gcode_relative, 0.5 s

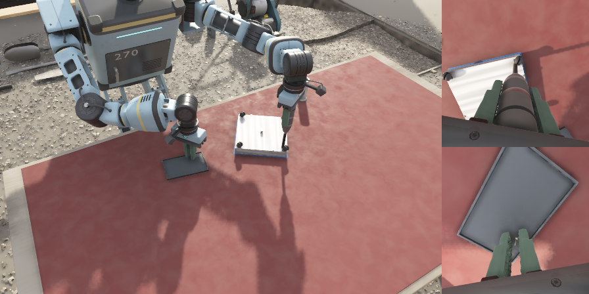R 548 10 27, 1 0 -100, -81 -58 -1, 12. L 676 317 168, 1 0 -100, 50 -87 0, 36. Base. Camera 1362 -310 909, -63 34 -70, 47 88 1

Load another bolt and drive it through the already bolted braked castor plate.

T2 G91 G1 X-0.2 Y-0.4 Z-0.6 A0.0 B0.0 C0.0 S0.7
